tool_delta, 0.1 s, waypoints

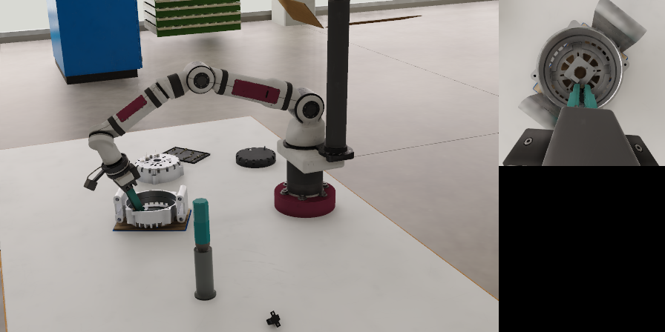R -305 764 1644, 29 93 21, 51 3 -86, 8. Camera 1561, -1 36 93, 100 2 0

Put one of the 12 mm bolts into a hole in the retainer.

R500501502500500500515
